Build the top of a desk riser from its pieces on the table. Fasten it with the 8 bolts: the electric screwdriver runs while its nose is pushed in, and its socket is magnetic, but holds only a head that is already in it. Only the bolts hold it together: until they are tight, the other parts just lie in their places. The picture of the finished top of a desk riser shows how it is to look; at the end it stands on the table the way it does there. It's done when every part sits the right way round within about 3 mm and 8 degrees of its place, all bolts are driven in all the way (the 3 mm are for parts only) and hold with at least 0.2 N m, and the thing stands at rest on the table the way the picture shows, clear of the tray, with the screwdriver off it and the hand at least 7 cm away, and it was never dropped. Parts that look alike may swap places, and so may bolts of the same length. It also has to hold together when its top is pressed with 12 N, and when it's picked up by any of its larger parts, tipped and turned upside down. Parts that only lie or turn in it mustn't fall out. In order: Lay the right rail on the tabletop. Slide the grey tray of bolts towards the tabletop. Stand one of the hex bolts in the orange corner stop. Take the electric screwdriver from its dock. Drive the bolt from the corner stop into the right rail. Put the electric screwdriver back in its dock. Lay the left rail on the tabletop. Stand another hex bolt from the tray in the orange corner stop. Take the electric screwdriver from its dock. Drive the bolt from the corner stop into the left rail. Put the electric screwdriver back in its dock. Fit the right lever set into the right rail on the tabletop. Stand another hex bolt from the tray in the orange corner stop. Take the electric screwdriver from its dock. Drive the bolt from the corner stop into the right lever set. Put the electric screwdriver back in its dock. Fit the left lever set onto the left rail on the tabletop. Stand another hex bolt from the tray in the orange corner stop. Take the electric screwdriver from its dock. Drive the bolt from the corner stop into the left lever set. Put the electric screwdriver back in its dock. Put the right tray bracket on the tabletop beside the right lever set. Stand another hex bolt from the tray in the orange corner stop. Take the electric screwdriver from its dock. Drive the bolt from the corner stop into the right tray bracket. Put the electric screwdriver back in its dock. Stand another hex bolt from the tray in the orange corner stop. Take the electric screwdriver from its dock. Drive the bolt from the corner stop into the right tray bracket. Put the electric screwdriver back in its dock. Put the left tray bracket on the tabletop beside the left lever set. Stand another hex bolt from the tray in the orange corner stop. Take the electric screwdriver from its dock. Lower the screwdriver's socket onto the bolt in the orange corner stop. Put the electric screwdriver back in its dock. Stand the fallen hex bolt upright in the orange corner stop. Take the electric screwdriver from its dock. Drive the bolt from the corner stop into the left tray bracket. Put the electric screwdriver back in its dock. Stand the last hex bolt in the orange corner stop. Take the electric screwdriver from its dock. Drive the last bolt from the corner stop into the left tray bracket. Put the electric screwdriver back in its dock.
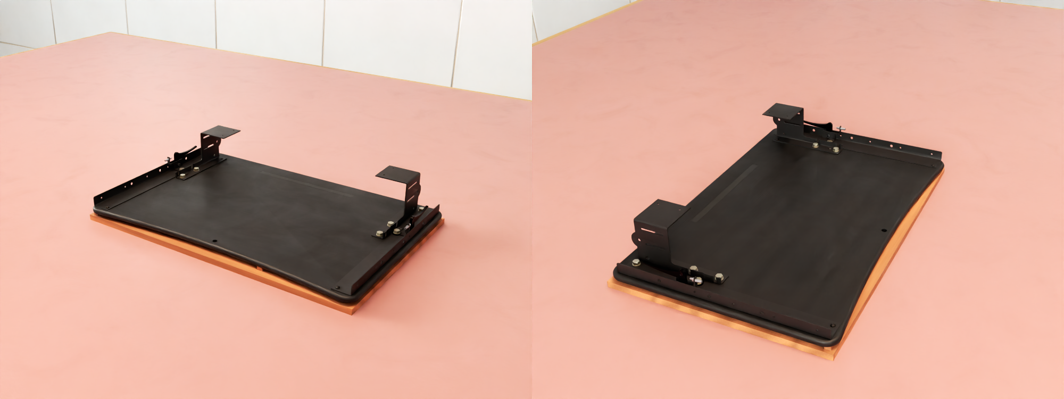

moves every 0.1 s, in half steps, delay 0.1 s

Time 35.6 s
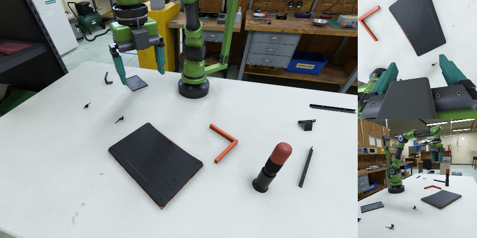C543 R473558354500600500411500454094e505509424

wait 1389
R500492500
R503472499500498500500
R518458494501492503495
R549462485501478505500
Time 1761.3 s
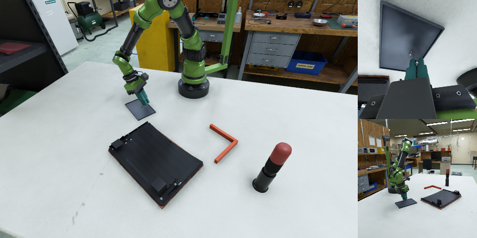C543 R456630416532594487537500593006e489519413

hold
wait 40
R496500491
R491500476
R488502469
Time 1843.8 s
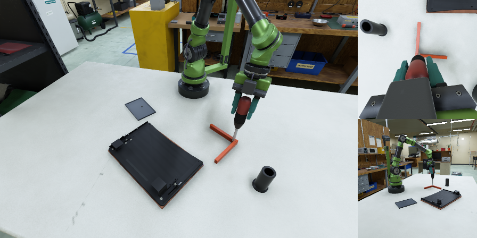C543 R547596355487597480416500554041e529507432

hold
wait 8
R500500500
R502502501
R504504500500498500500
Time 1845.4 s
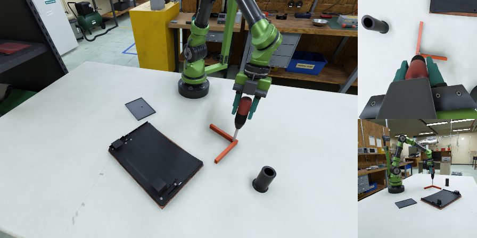C543 R548596355489597479411500546041e528506432

R500504500500468500500
R500502500500470500500
R502502501500470500500
R502502501500470500500
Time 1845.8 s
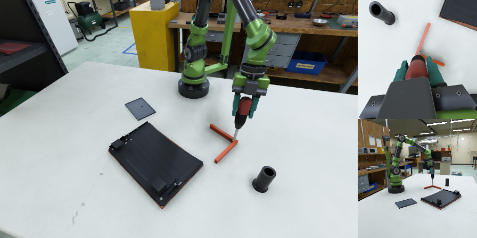C543 R548596355494597477403500524041e526506433

R500502500500470500500
R500502500502470501500
R501502498502470501500
R503502499500472500500
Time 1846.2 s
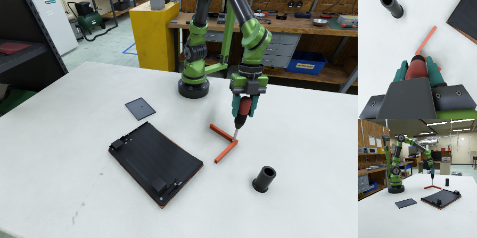C543 R548596355500597477400500501041e525505434

R501498498498482499500
hold
hold
hold
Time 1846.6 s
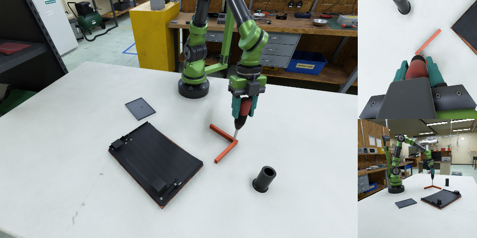C543 R548597355503597477401500487041e524505434

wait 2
R500494500
R500490500
R500482500
R500474500
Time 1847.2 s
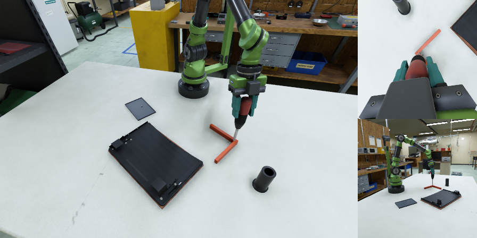C543 R548596355503597477401500487041e524505434

R500468500
R500466500
R500470500
R500478500
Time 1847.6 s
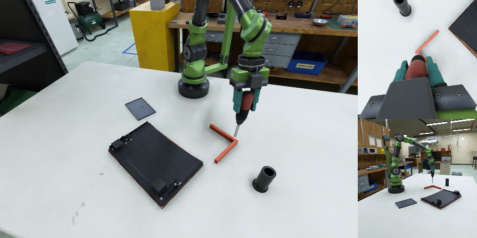C543 R548590355503597477401500487041e523505437

R500488500
R500494500
hold
hold
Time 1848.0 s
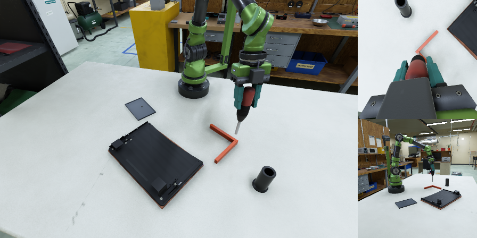C543 R548587355503597477401500487041e523505437

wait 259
R503486490500498500500
R508474475500494500500
R513466452500488500500
R518462429500484500500
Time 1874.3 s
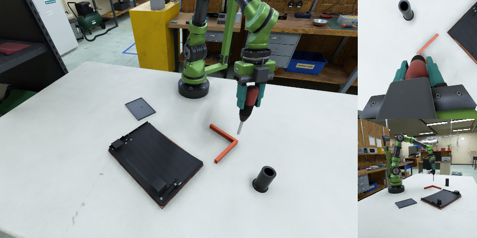C543 R549583351504597477401500484041e523505436

R521466415500480500500
R526470411500478500500
R526476408498478499500
R526480408498478499500
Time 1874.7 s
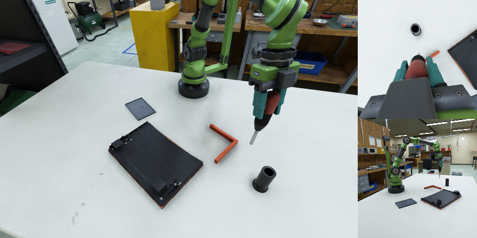C543 R555577332507597479405500469041e529510421

R523486416497480501500
R519492427496484500500
R513500447497488498500
R509508466498494499500
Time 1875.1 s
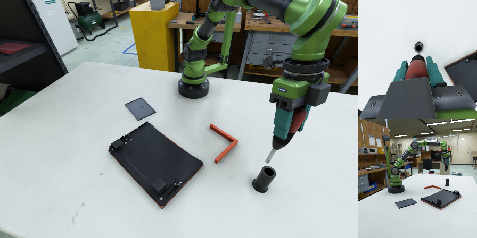C543 R559575315510597479410500456041e533522403

R506508483
hold
hold
R499496502500498500500
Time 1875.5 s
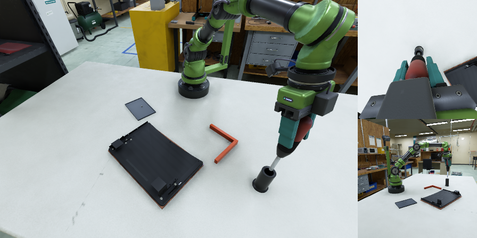C543 R560577312511597479411500454041e534526399

hold
hold
R500498500
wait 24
R500502500
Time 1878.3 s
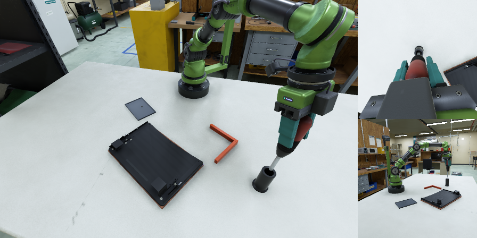C543 R560577312511597479411500454041e534526399

R502516501
R501530503
R499544502
R500554500
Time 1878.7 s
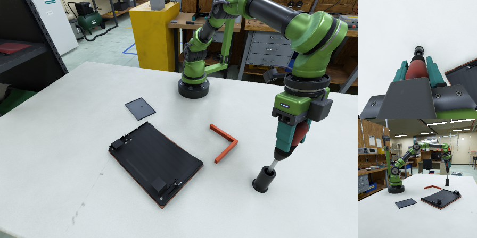C543 R560582312511597479411500453041e534526399

R500556500
R500550500
R500540500
R499528502
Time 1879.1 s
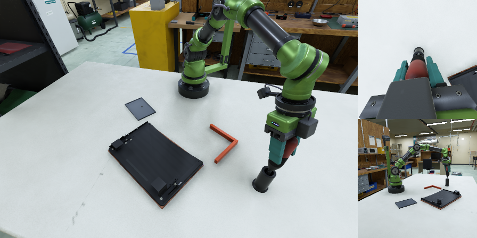C543 R560594312511597479411500454041e534527399

R499520502
R500516500
R500514500
R500512500
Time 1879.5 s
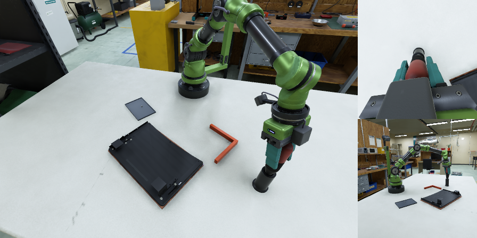C543 R560599312511597479411500454041e534527398

R500506500
hold
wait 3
R500500500500502500517
hold
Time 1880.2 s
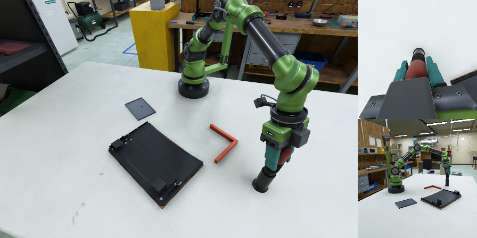C543 R560600312511597479411500454041e534528397

hold
hold
hold
hold
hold
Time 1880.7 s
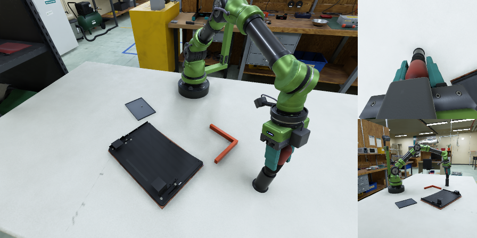C543 R560600312511597479411500454041e534528397

hold
hold
R500486500
R500468500
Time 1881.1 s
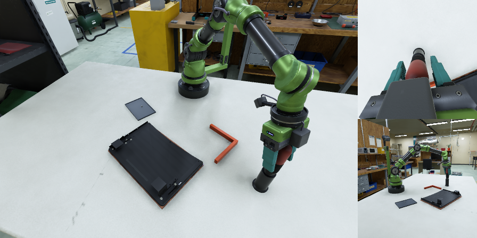C543 R560600312511597479411500454058e534528397

R500450500
R500438500
R499440502
R499448502
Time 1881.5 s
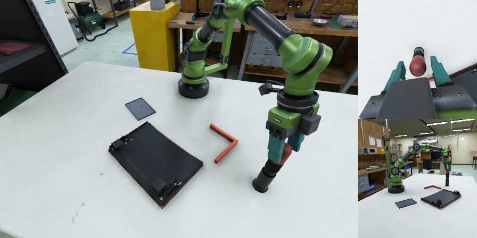C543 R560588312511597479411500454058e534526399

R500460500
R501472498
R500486500
hold
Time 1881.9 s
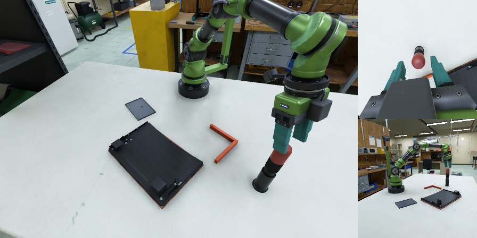C543 R560580312511597479411500454058e534526399

hold
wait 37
R499498502500500500503
R496484507500506500500
R491474518504516498491
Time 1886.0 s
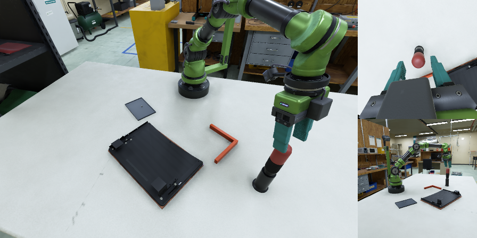C543 R560580312511597479411500455058e534526399

R484486542509534496500
R479510562514550497479
R475530569515556495500
R472544569515558495485
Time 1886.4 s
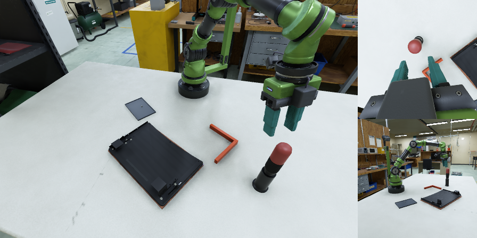C543 R556579323508598483402505483040e533520406

R473556568515556498500
R476566563514556499493
R476572563512554500500
R476576563510548499500
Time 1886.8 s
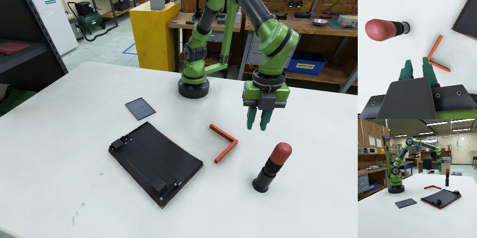C543 R550592337504599491404507526025e532514415

R478578555509544501500
R478578548509542501500
R480580544508540502500
R482580541508536502503
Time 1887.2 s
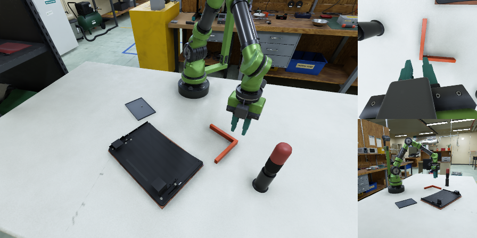C543 R545609349502600496418504557025e533513418

R486572534506528501500
R491560527504522500500
R494546517502514501500
R496532507502506501495
